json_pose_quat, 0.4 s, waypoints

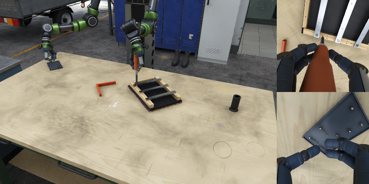R 557 -452 52, 0 15 -99, -97 -23 -3, 8, tips 0 -13 129, 12 12 131, -12 12 131. L 655 296 181, 0 -3 -100, 54 84 -2, 19, tips 0 17 145, 12 -20 146, -12 -19 146. Base. Camera 1759 776 764, -78 -33 -53, -39 92 0
{"right": {"position": [0.557, -0.452, 0.052], "rotation": [0.057, -0.784, 0.616, 0.046], "gripper": 0.008, "thumb": [0.000, -0.013, 0.129], "index": [0.012, 0.012, 0.131], "middle": [-0.012, 0.012, 0.131]}, "left": {"position": [0.655, 0.296, 0.181], "rotation": [0.004, 0.280, 0.960, -0.012], "gripper": 0.019, "thumb": [0.000, 0.017, 0.145], "index": [0.012, -0.020, 0.146], "middle": [-0.012, -0.019, 0.146]}, "base": [0.000, 0.000, 0.000]}

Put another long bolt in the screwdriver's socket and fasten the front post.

{"right": {"position": [0.556, -0.452, 0.052], "middle": [-0.012, 0.011, 0.131]}, "left": {"position": [0.655, 0.295, 0.179], "rotation": [0.005, 0.280, 0.960, -0.012], "gripper": 0.004, "thumb": [0.000, -0.003, 0.136], "index": [0.012, -0.001, 0.138], "middle": [-0.012, 0.000, 0.139]}}
